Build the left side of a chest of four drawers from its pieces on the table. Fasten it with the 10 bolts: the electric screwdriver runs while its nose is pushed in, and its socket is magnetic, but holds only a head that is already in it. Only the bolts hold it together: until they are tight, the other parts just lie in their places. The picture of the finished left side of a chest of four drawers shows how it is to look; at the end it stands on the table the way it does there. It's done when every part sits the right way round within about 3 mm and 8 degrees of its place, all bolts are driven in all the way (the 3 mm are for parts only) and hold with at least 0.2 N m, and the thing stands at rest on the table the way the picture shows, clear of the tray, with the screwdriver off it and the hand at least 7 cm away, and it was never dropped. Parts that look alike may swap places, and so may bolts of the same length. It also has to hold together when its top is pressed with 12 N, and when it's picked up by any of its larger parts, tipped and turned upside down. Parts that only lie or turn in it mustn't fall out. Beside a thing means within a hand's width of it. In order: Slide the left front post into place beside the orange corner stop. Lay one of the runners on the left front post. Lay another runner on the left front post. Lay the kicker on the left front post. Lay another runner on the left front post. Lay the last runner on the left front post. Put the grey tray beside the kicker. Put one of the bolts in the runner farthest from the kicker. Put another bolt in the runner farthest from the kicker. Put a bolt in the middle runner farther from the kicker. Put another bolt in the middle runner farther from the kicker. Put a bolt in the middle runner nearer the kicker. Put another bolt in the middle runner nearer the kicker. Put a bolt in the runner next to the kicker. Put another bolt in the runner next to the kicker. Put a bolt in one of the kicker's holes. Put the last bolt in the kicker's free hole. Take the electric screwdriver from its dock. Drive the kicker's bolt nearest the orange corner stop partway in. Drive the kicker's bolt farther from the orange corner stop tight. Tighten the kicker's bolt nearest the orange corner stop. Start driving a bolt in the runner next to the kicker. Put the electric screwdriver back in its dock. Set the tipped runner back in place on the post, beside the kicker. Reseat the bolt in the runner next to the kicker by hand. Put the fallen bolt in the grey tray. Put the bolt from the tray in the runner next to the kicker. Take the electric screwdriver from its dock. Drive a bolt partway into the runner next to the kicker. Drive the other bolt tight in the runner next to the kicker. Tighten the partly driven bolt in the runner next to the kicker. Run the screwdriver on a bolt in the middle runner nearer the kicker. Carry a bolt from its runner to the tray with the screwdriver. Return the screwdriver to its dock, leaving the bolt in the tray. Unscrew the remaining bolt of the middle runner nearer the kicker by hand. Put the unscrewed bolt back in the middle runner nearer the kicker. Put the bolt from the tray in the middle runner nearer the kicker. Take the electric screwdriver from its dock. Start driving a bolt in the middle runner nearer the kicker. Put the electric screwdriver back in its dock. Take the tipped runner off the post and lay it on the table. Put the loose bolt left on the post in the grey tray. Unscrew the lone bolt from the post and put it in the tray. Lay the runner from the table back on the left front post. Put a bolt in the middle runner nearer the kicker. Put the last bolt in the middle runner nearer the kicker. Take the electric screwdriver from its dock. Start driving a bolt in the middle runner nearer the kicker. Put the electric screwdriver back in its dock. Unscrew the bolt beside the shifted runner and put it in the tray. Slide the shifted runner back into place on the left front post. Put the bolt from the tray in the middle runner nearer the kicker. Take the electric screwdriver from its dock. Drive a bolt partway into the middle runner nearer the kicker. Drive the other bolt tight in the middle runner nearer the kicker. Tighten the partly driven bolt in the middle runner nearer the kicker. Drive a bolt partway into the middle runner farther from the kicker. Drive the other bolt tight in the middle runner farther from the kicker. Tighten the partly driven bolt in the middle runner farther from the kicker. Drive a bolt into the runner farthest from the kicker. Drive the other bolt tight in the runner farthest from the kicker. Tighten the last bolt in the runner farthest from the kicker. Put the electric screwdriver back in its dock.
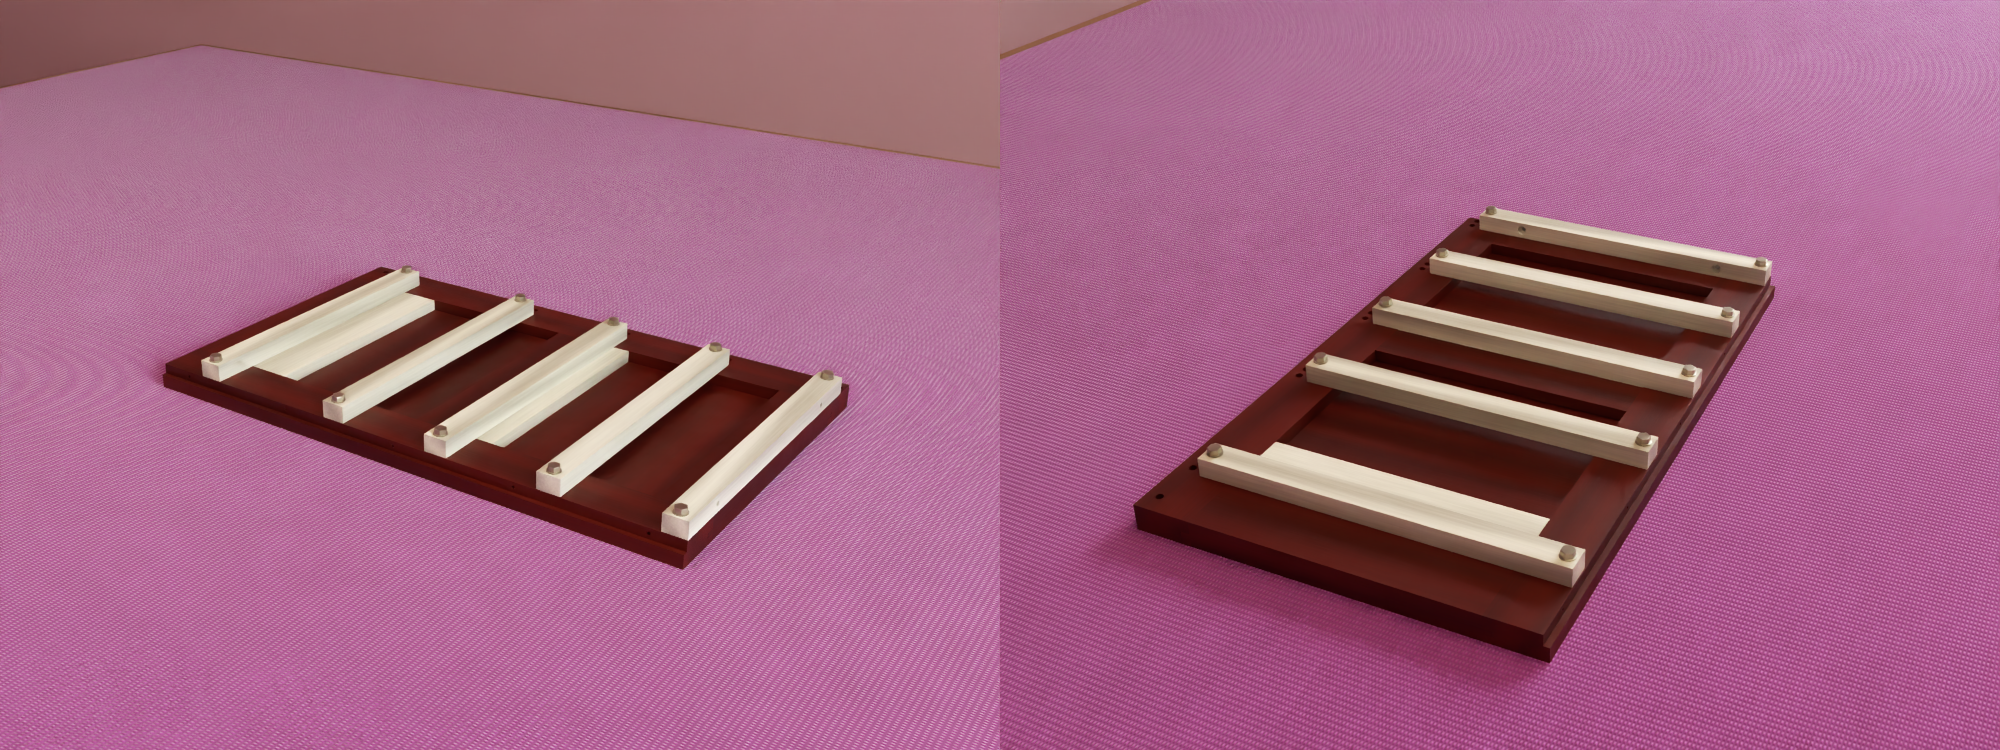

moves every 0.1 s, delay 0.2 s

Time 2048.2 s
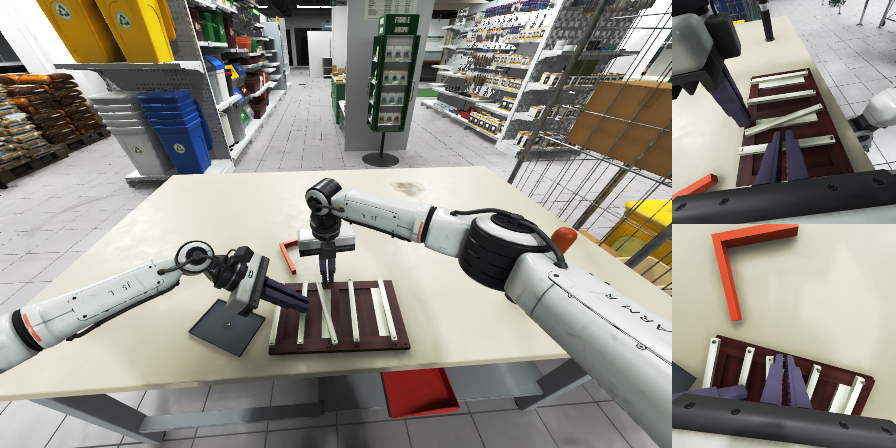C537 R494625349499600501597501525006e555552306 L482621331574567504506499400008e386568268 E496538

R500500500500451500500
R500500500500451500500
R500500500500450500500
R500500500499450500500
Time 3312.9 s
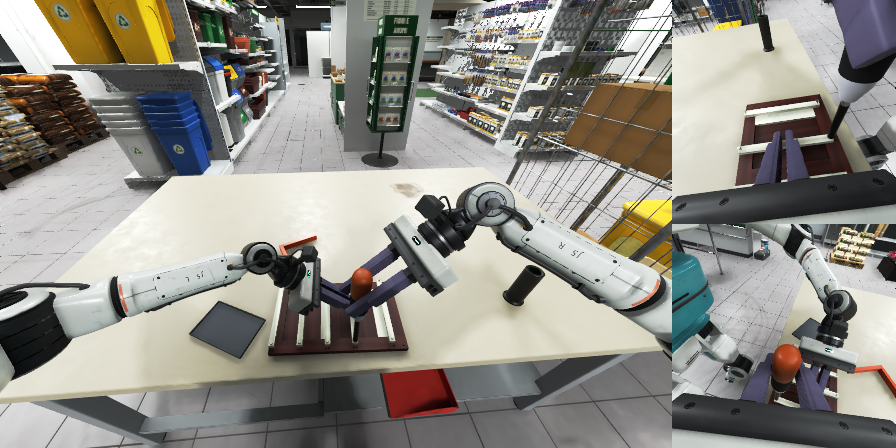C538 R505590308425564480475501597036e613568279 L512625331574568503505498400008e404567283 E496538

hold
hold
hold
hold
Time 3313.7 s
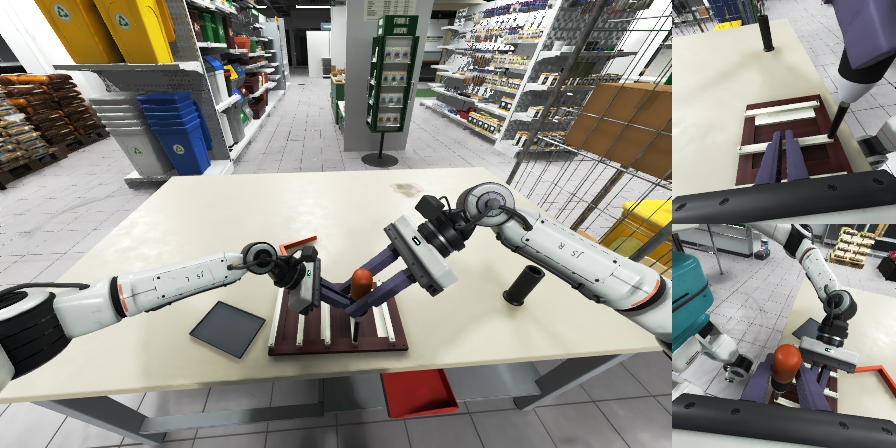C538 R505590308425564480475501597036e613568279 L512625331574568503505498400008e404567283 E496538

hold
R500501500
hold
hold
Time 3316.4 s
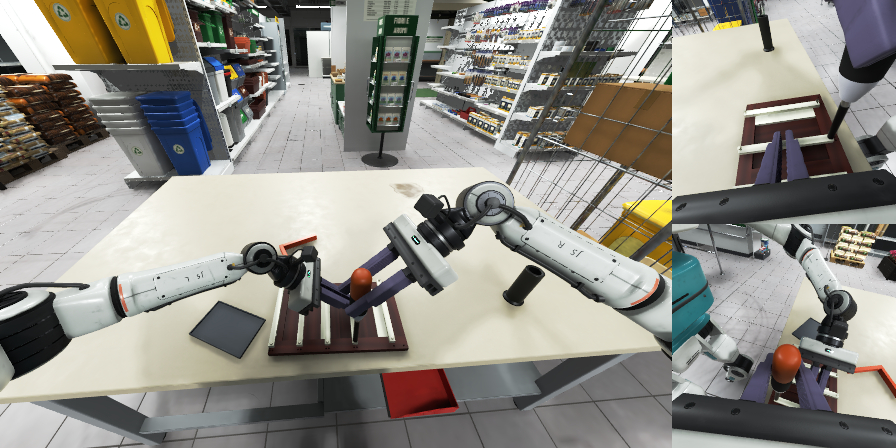C538 R505590308426564480475501597036e613568279 L512625331574568503505498400008e404567283 E496538

hold
hold
hold
hold
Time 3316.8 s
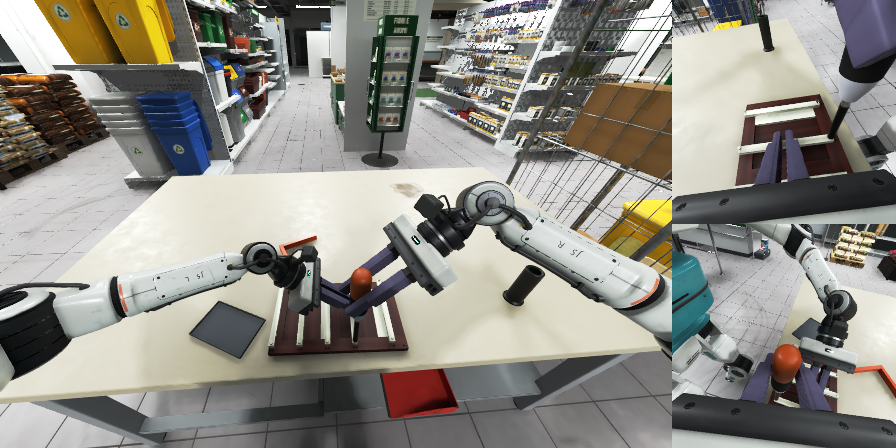C538 R505590308426564480475501597036e613568279 L512625331574568503506498400008e404567283 E496538

hold
hold
hold
hold
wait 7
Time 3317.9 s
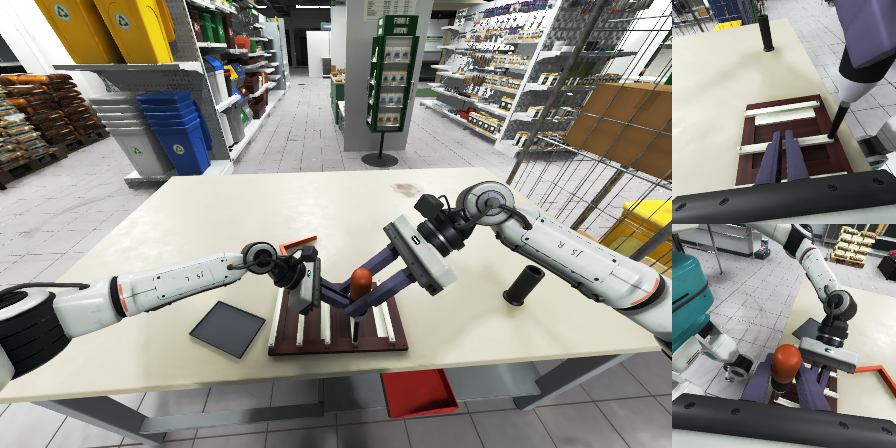C538 R505590308426564480475501597036e613568279 L512625331574568503506498400008e404567283 E496538

hold
hold
hold
hold
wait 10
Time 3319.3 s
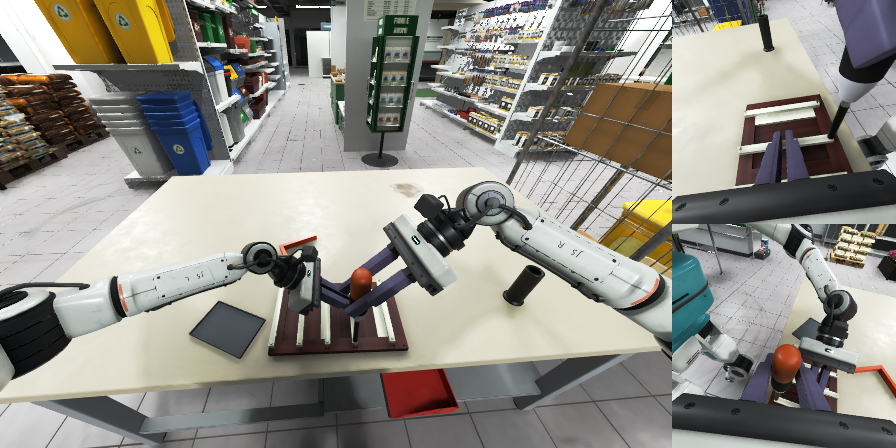C538 R505590308426564480475501597036e613568279 L512625331574568503505498400008e404567283 E496538

hold
hold
hold
hold
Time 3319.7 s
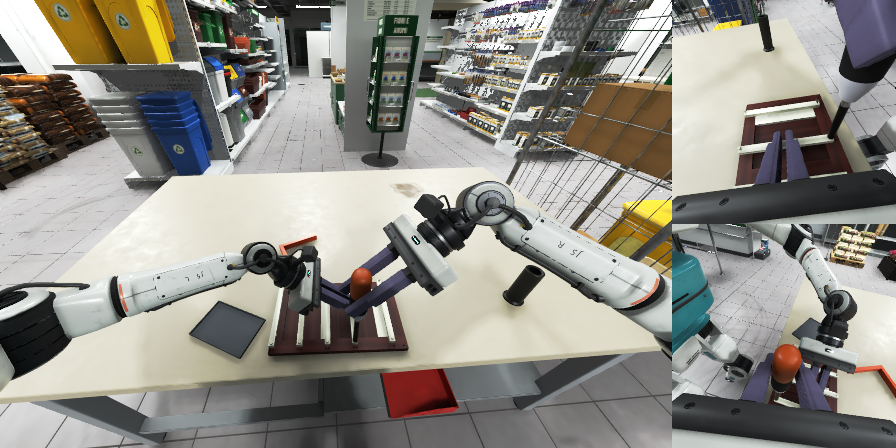C538 R505590308426564480475501597036e613568279 L512625331574568503506498400008e404567283 E496538

hold
hold
hold
hold
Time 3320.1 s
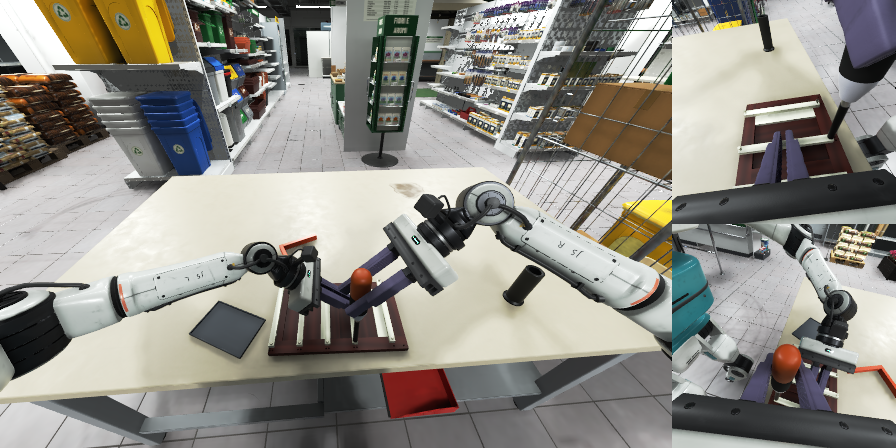C538 R505590308426564480475501597036e613568279 L512625331574568503505498400008e404567283 E496538

hold
hold
hold
hold
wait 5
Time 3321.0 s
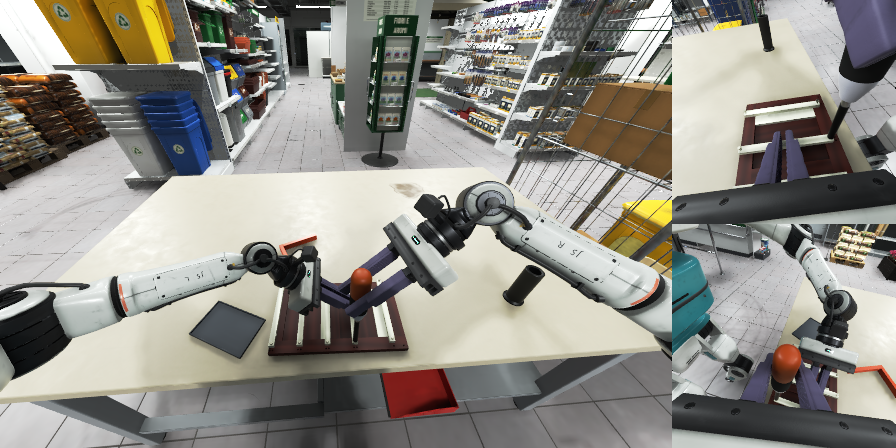C538 R505590308426564480475501597036e613568279 L512625331574568503505498400008e404567283 E496538

hold
hold
hold
hold
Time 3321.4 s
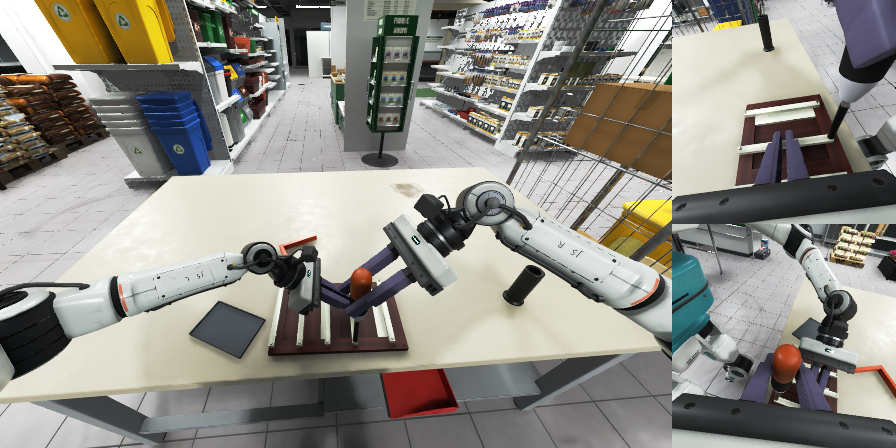C538 R505590308426564480475501597036e613568279 L512625331574568503505498400008e404567283 E496538

hold
hold
hold
hold
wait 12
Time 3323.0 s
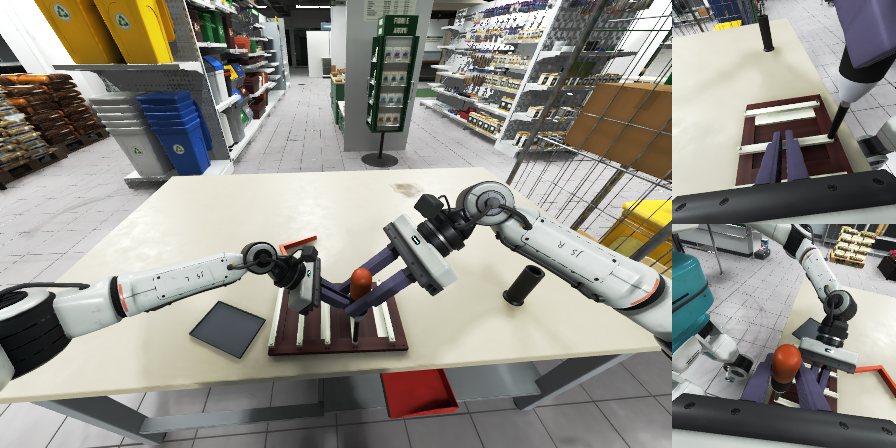C538 R505590308426564480475501597036e613568279 L512625331574568503506498400008e404567283 E496538

hold
hold
hold
hold
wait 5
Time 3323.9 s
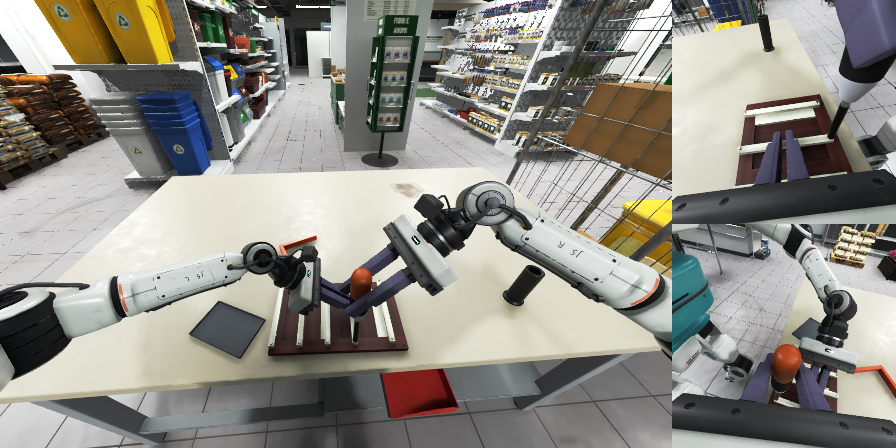C538 R505590308426564480475501597036e613568279 L512625331574568503506498400008e404567283 E496538

hold
hold
hold
hold
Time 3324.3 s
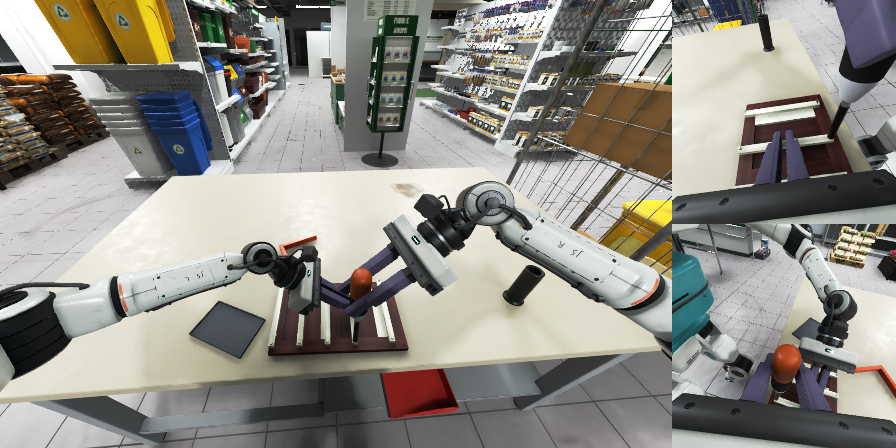C538 R505590308426564480475501597036e613568279 L512625331573568503506498400008e404567283 E496538

hold
hold
hold
hold
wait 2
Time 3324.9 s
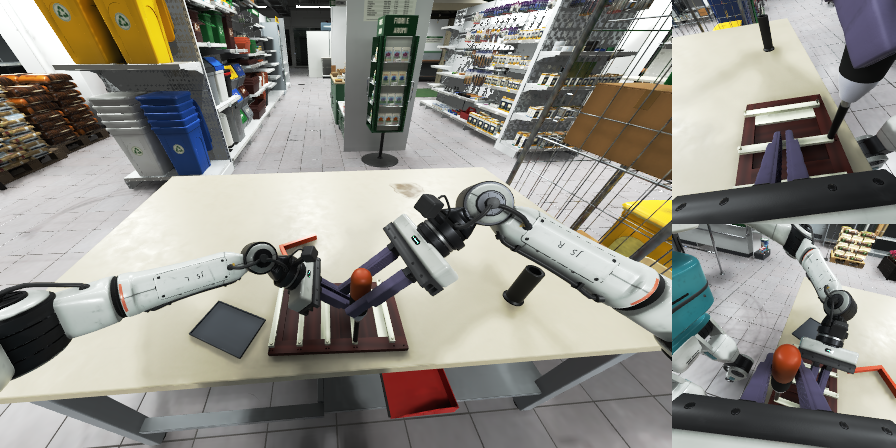C538 R505590308426564480475501597036e613568279 L512625331574568503505498400008e404567283 E496538

hold
hold
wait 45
R500500500 L500502500
R500499500
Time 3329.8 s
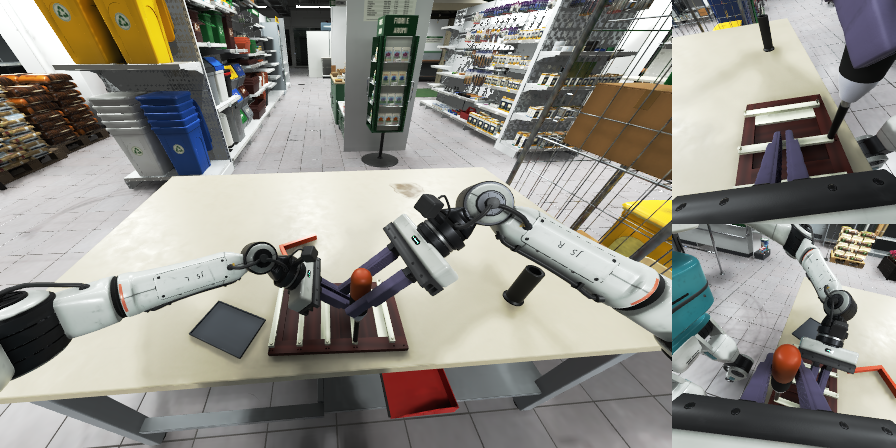C538 R505590308426564480475501597036e613568279 L512625331574568503506498400008e404567283 E496538

R500498500
R500497500
R500494500
R500492500
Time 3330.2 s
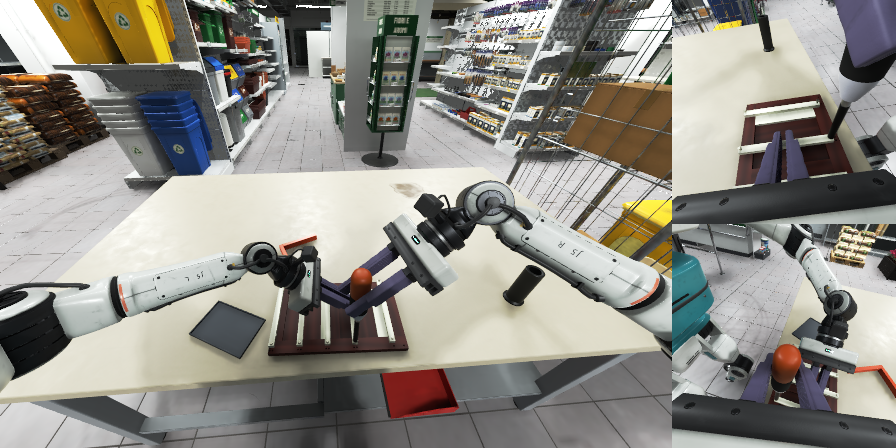C538 R505590308426564480475502597036e613568279 L512625331574568503505498400008e404567282 E496538

R501492500
R501493501
R500495501
R500497500 L500501500
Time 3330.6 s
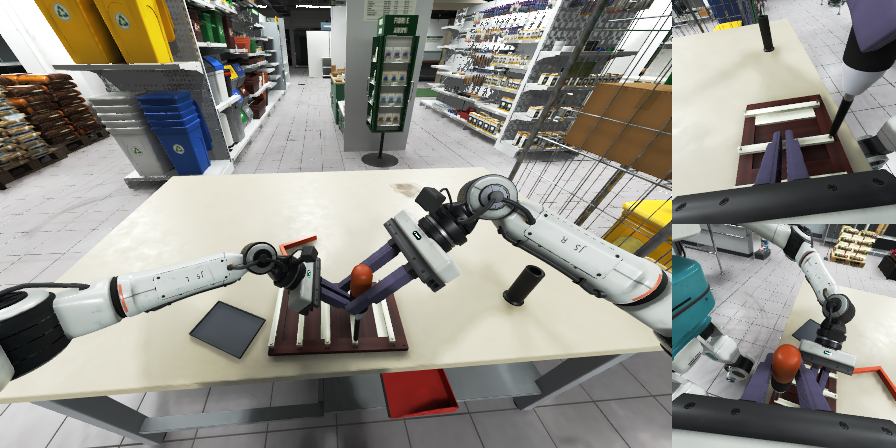C538 R505587308426564480475502597036e613567280 L512625331574568503506498400008e404567282 E496538

hold
hold
hold
hold
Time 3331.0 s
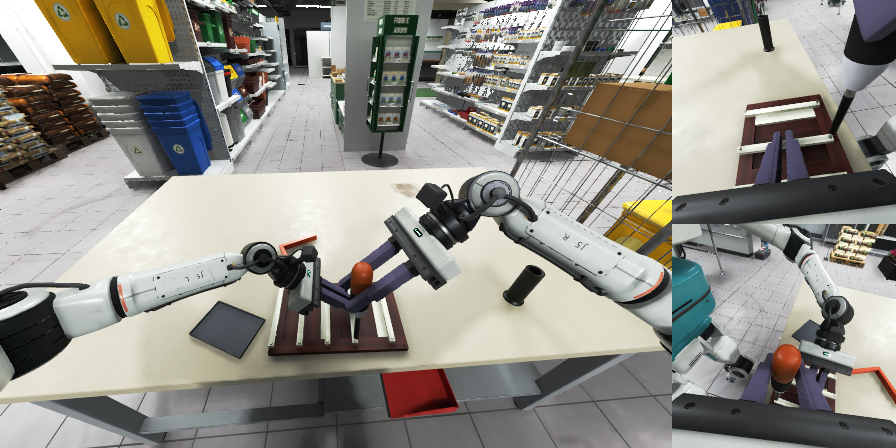C538 R505586308426564480475502597036e613567280 L512625331574568503506498400008e404567282 E496538

hold
hold
hold
hold
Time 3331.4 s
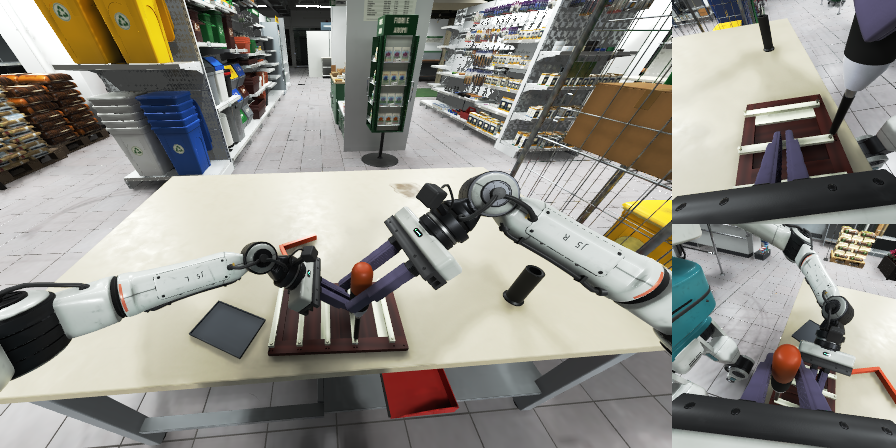C538 R505586308426564480475502597036e613567280 L512625331574568503506498400008e404567282 E496538

hold
hold
R503499505
R507498513
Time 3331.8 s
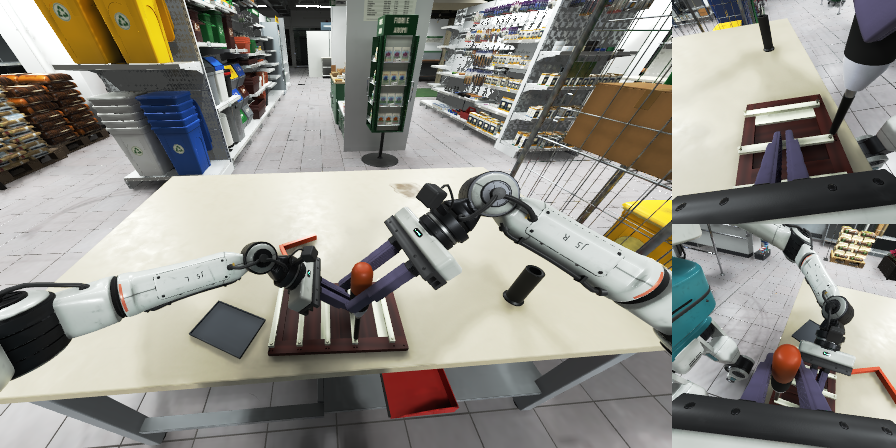C538 R505586308426564480475502597036e613567280 L512625331574568503505498400008e404567282 E496538

R513496524
R519495534
R519494541501500500500
R515494542
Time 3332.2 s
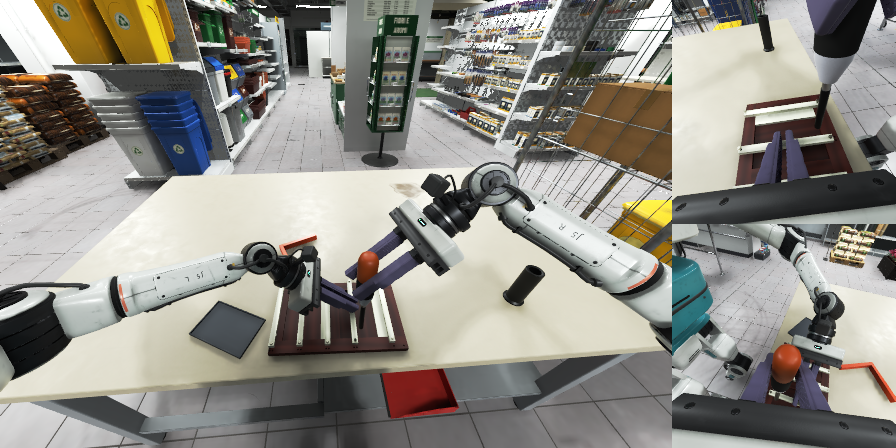C538 R510586315426564480475502597036e612566281 L512625331574568503506498400008e404567282 E496538

R502496542
R485498542
R475500540
R474500536
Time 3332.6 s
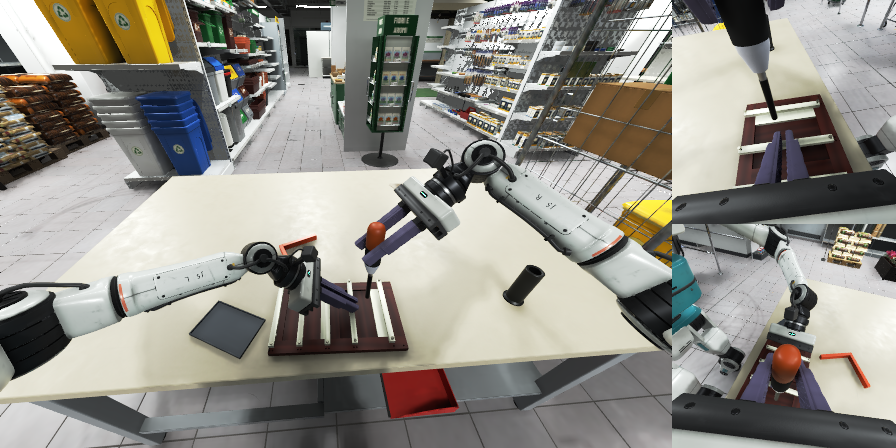C538 R513584334426564479475502597036e606564288 L512625331573568503506498400008e404567282 E496538

R482503527
R491507515
R497508506
R499505501
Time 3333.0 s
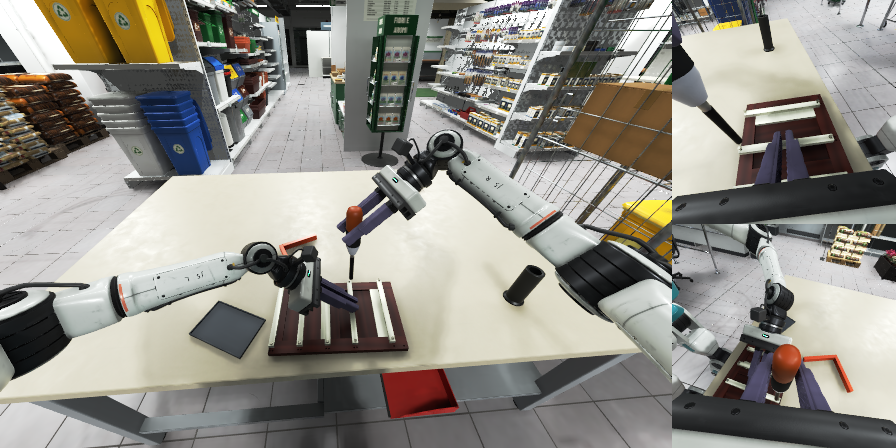C538 R504585347426564479475502597036e591561297 L512625331574568503506498400008e405567282 E496538

R499502500
R500501500
hold
hold
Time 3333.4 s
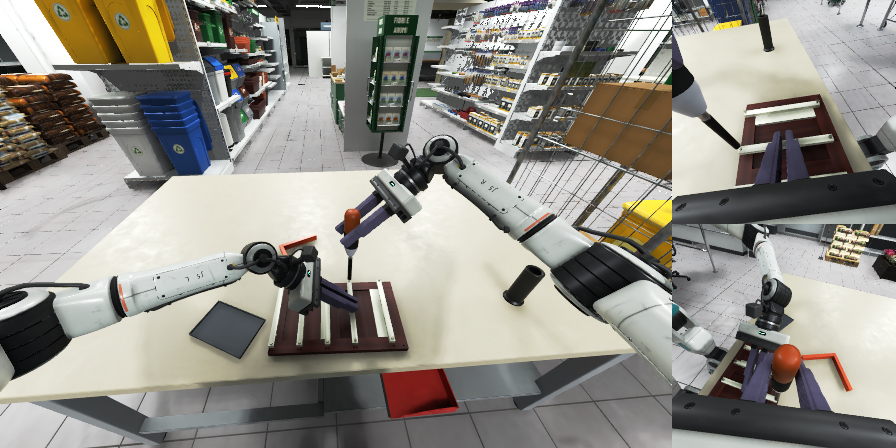C538 R504587348426564480475501597036e589561298 L512625331574568503506498400008e404567282 E496538

hold
hold
hold
hold
hold
hold
hold
R500500500
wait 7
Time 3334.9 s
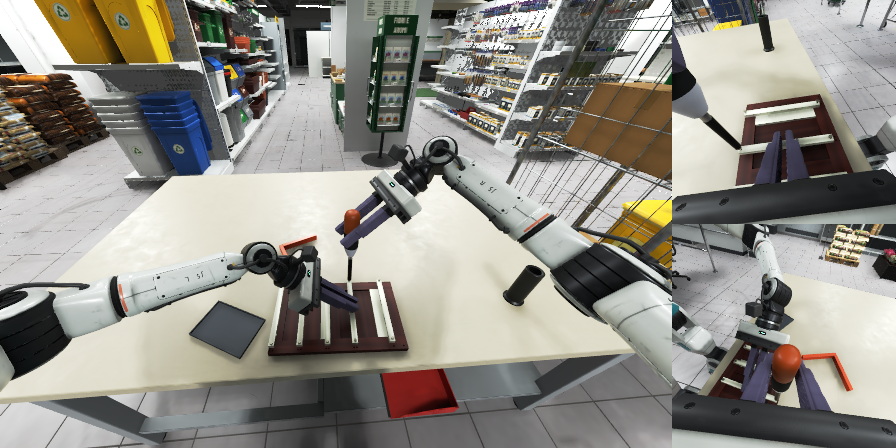C538 R504587348426564480475501597036e589562298 L512625331574568503506498400008e404567282 E496538

hold
hold
hold
hold
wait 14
